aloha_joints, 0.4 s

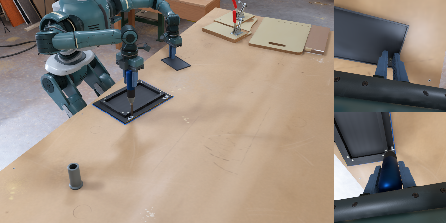R joints 118 51 -109 96 -73 92 -38, 473 -273 183, 0 -1 -100, 99 -17 0, 35. L joints 52 73 -59 123 -102 91 -68, 357 316 19, 0 1 -100, -91 42 0, 12. Torso joints 270. Base. Camera 1247 -1395 991, -38 72 -58, 88 48 2
[0.900, 1.282, -1.027, 2.154, -1.778, 1.584, -1.185, 0.11, 2.063, 0.889, -1.908, 1.673, -1.272, 1.603, -0.665, 0.32, 0.270, 0.000, 0.000, 0.000]

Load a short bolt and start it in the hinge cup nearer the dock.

[0.892, 1.296, -1.028, 2.131, -1.781, 1.563, -1.219, 0.10, 2.063, 0.885, -1.907, 1.670, -1.272, 1.604, -0.664, 0.00, 0.269, 0.000, 0.000, 0.000]
